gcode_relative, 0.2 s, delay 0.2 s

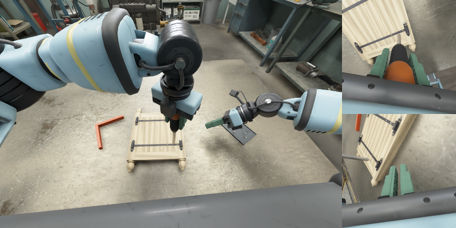R 465 -189 837, 9 78 -61, 63 -52 -57, 7. L 408 -36 965, 0 0 -100, -61 -79 0, 37. Base. Head -5 52. Camera 201 -6 1269, 61 -5 -79, -9 -100 0

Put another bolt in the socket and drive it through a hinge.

T1 G91 G1 X-1.0 Y-16.1 Z-1.7 A-2.9 B9.3 C-9.7 S8.6
T2 G91 G1 X0.0 Y0.0 Z0.0 A0.0 B0.0 C0.0 S0.0
